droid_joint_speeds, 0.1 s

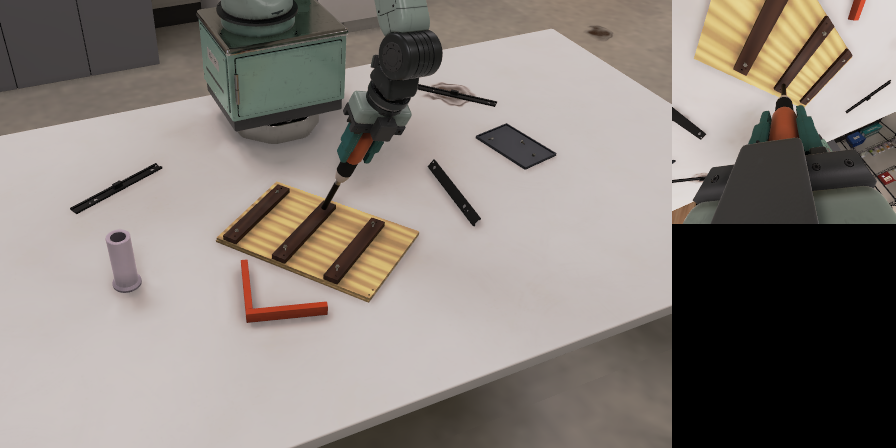R joints -16 44 -10 103 -4 54 17, 413 -6 167, -31 -22 -92, -7 -96 26, 35. Camera 1382 -508 884, -70 34 -63, 42 91 2

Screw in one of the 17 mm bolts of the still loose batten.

[-0.04, 0.03, -0.02, -0.11, 0.00, 0.19, 0.07, 1.00]
